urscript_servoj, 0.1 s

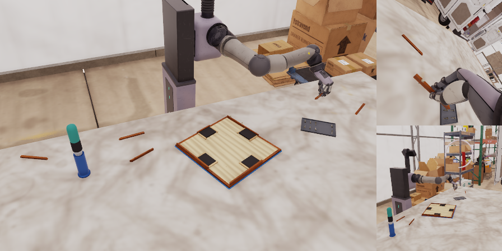R joints 138 90 41 103 -127 -85 85, 436 -487 92, -1 1 -100, 34 -94 -1, 1, tips 12 30 105, 20 44 106, 6 45 106, -8 36 48. Torso joints 662. Base. Camera -606 -1492 914, 27 74 -61, 94 -35 0
servoj([2.4030, 1.5692, 0.7195, 1.7951, -2.2178, -1.4868, 1.4834])
rq_move(251)
set_thumb([0.012, 0.030, 0.105])
set_index([0.020, 0.044, 0.106])
set_middle([0.006, 0.045, 0.106])
set_ring([-0.008, 0.036, 0.048])
set_torso([0.662])
set_base([0.000, 0.000, 0.0000])

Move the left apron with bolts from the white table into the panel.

servoj([2.4033, 1.5701, 0.7198, 1.7957, -2.2183, -1.4872, 1.4832])
rq_move(255)
set_thumb([0.014, 0.042, 0.101])
set_index([0.020, 0.042, 0.105])
set_middle([0.005, 0.039, 0.104])
set_ring([-0.008, 0.035, 0.048])
set_base([-0.009, 0.000, 0.0000])
